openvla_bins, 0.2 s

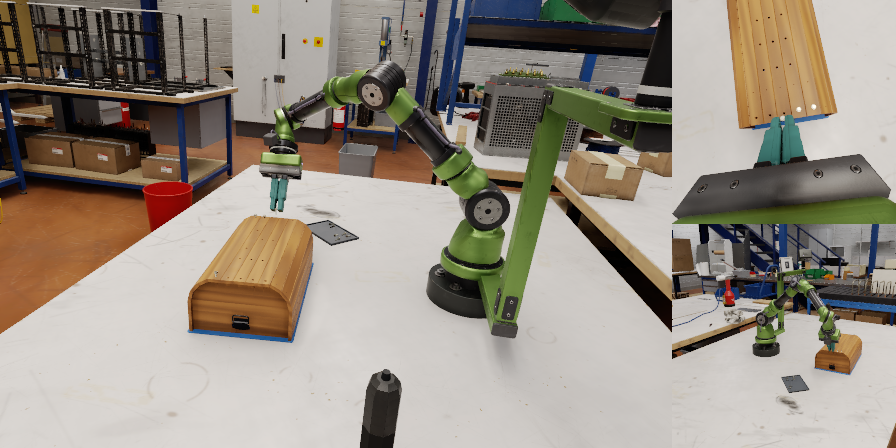R -139 -43 1044, -9 98 -17, -100 -8 4, 6. Camera 493, 7 -93 -37

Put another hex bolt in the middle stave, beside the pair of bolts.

127 131 124 128 128 128 0
